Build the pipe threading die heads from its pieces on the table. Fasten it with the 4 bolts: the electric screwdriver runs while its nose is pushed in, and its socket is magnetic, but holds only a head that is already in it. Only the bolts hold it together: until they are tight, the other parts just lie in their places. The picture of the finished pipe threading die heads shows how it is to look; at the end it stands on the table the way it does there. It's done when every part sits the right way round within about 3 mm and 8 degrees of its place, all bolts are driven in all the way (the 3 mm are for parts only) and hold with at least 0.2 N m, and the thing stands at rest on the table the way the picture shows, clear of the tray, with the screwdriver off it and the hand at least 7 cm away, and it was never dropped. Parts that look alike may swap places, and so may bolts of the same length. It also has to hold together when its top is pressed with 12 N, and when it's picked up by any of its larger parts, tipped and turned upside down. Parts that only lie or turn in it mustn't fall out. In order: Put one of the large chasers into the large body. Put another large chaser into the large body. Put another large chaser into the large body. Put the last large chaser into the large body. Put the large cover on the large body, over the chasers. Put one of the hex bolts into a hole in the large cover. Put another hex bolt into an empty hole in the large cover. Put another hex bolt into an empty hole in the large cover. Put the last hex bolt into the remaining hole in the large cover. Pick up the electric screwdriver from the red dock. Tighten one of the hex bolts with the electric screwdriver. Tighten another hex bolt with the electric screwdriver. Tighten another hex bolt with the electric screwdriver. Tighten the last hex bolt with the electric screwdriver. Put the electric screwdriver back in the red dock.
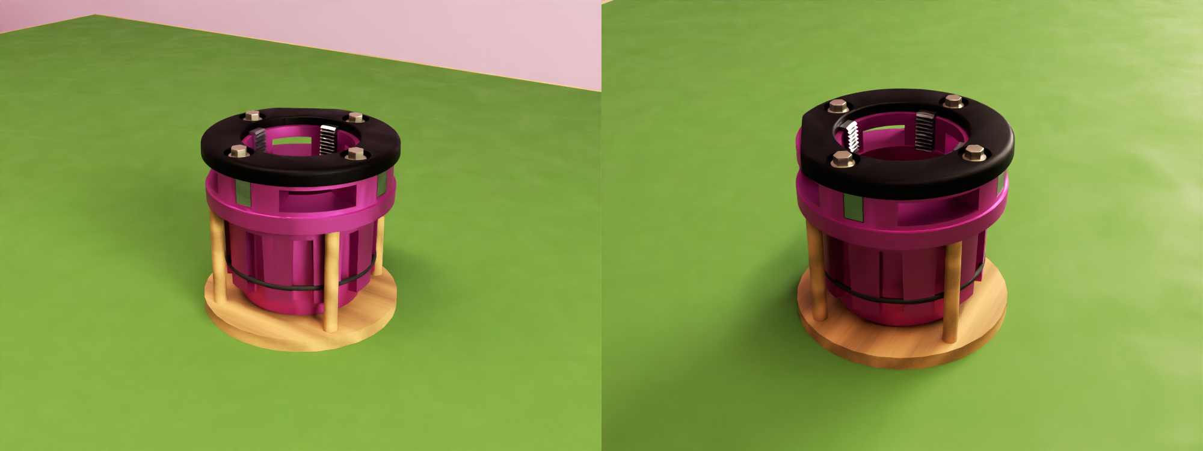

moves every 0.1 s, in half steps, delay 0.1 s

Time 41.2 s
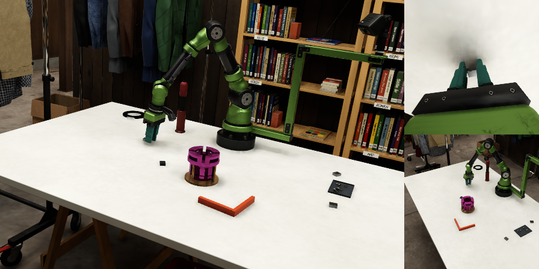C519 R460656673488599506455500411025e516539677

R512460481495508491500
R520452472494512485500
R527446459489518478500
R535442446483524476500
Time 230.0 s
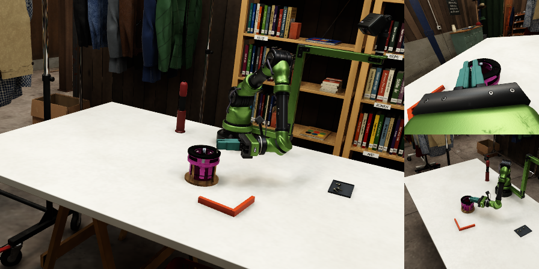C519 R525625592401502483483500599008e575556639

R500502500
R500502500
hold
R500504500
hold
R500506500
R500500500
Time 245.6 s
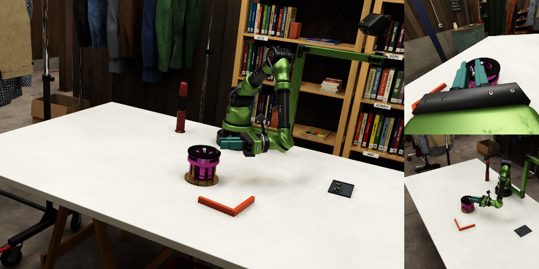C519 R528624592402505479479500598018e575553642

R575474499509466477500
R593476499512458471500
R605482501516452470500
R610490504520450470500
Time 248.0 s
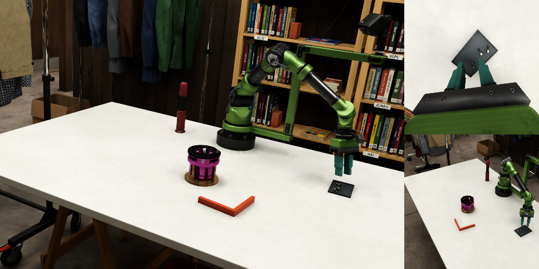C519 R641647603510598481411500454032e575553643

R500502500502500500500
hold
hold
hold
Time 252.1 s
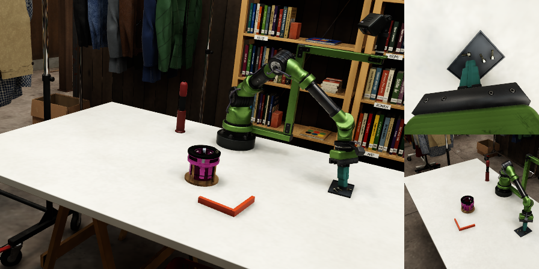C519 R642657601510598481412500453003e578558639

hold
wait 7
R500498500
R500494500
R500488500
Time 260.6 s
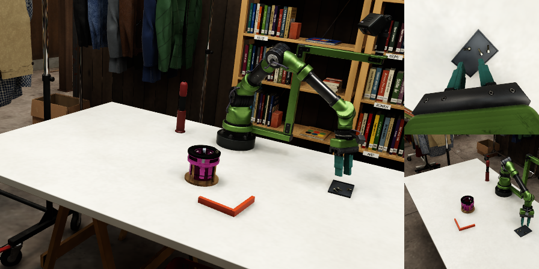C519 R641648603510598482412500453032e575553643

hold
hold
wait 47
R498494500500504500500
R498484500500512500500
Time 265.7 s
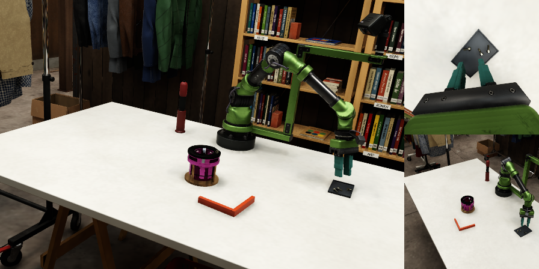C519 R641648603510598482412500453032e575553643

R496474500500522500500
R496468501500530500500
R496462500500542500500
R494458497500552500500
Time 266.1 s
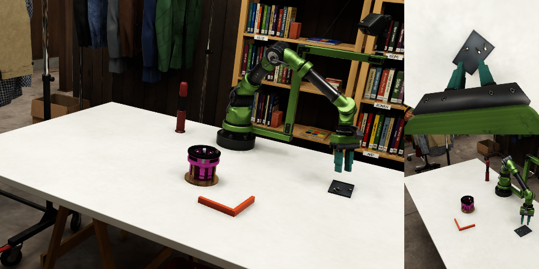C519 R640643603507598480406500467032e575550645

R495458495500558500500
R495462493500562500500
R499472492500564500500e516508500
R503486490500564500500e518520486
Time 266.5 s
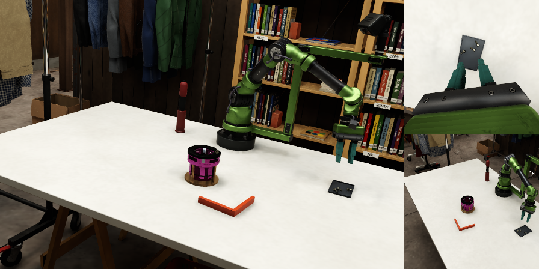C519 R639634602499598479400500509032e578548650

R508504487500566502500e521532474
R512518483500564502500e526542469
R512530481500562500500e526548467
R512538481500558500500e524552467
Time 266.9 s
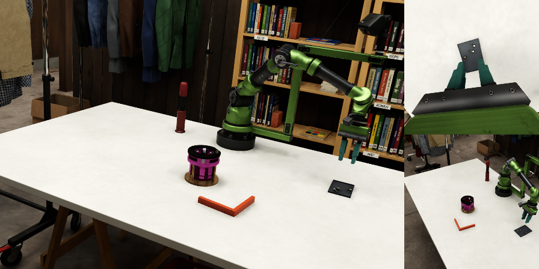C519 R641635598487598483420500560032e584557643

R510544483500550500500
R510544487500540500500e519546476
R509536491498528500500
R507530493498520500500e508530485
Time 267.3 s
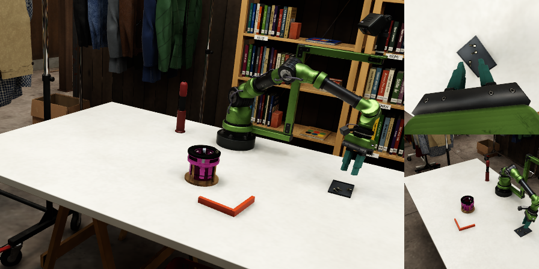C519 R643643596483598489443499582032e588565639

R504520497500510500500
R500514496
hold
hold
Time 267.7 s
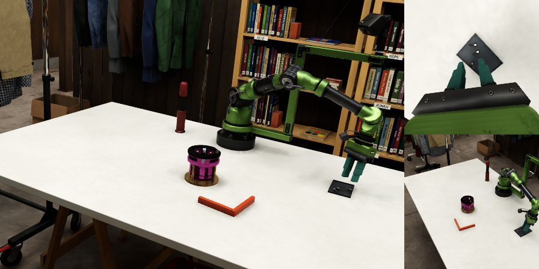C519 R644648594481598490451500587032e589570637

hold
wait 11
R500502500500502500481
R500506500
R498510500
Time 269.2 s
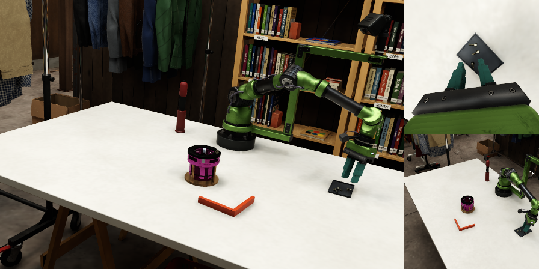C519 R644648594481598490452500588032e589570637

R494518497500502500500
R493524495
R492528497500502500500
R494526497
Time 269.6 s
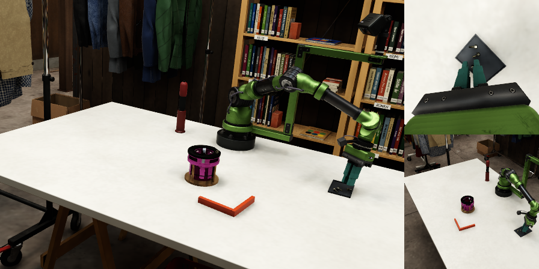C519 R643652594481598490453500588013e589572636

R496522498
R498518500
R500512500
hold
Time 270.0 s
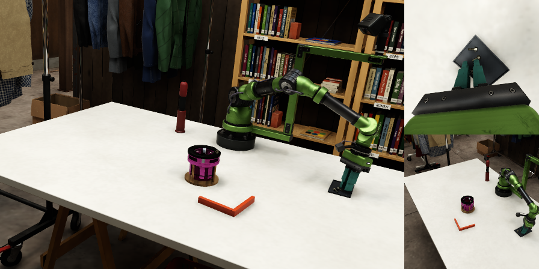C519 R642657594481598490453500588013e589574634

hold
R500500500500500500487
hold
hold
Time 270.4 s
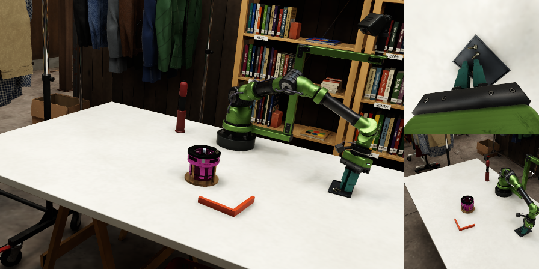C519 R642657593481598490453500588013e589574634

hold
hold
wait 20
R500496500
R500492502
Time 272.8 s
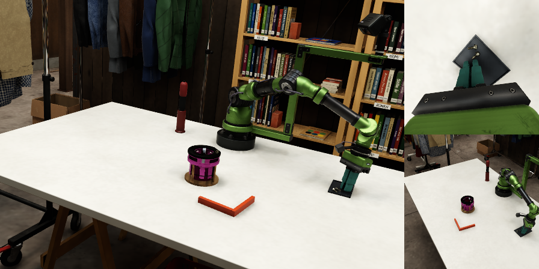C519 R642657593481598490453500588008e589574634

R500486502
R496480500
R486470500498502504500
R471462503495506507500
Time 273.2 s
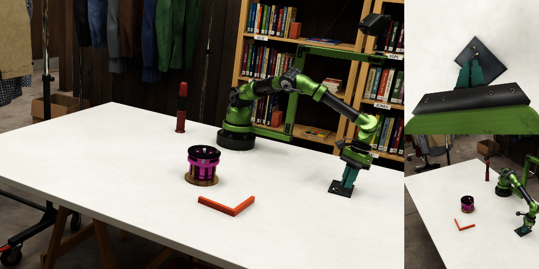C519 R641653594480598490454500589008e588571635

R455456503495508511500
R439452503494508517500
R423446505491510521500
R411444505489514525500
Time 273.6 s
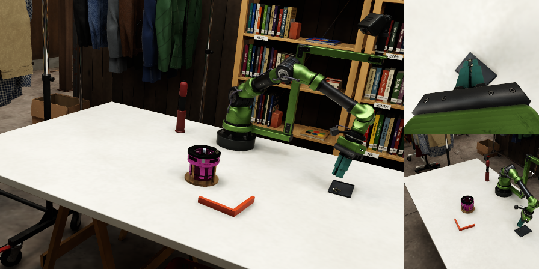C519 R630644594471595487458500591008e585564638

R401444504488516529500
R395444505490516531500
R394448507492516531500e475464525
R394452509492516533500
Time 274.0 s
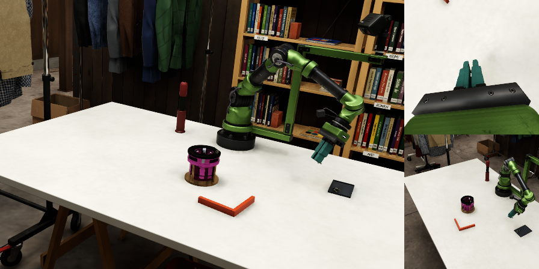C519 R609632596451585484469500595008e579553645

R392458509492516533500
R392464509492518533500
R390470509494518535500
R390474511496516536500
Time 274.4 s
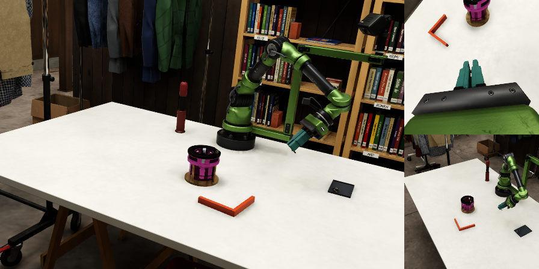C519 R582622598427567487483500599008e574546651

R390478512496516536500
R388482512496518536500
R388484512498518536500
R390488512500518536500
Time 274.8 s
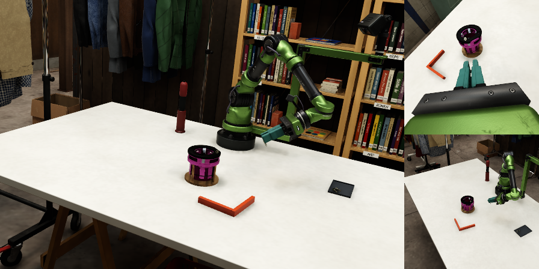C519 R561619600413549495494500600008e572544652

R390496512500518536500
R390504512500516534500e488518468
R396510513502516532500
R406512512502516531500
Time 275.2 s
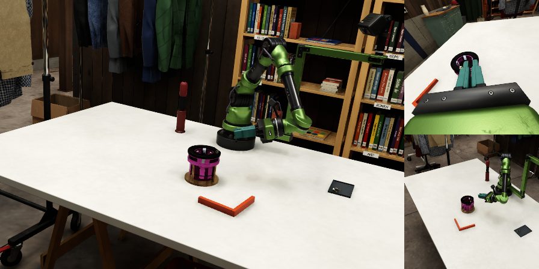C519 R537618603403524507507500600008e570547648

R420516512503512527500
R436520510503510523500
R455522508502508516500
R471518506501504510500
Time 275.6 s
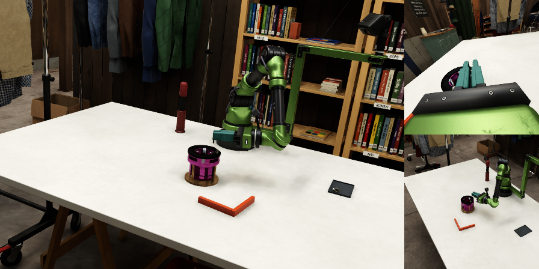C519 R520622605402505517517500599008e569554640

R486514502501502504500
R494510501
R498506500
hold
